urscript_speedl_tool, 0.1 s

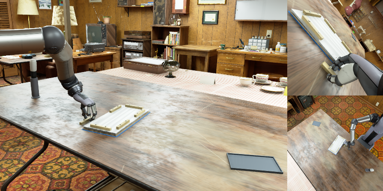R -234 423 1120, 0 100 1, 90 0 -43, 18, tips 13 24 104, 20 54 105, 5 55 105, -8 33 55. Base. Camera 438, 0 27 96, 100 -1 0

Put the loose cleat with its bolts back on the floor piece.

speedl(in_tool([0.000, 0.000, 0.000, 0.00, 0.00, 0.00]), a=5)
rq_move(218)
set_thumb([0.000, 0.000, 0.000])
set_index([0.000, -0.012, 0.000])
set_middle([0.000, -0.010, 0.000])
set_ring([0.000, 0.000, 0.000])
set_base([0.000, 0.000, 0.00])
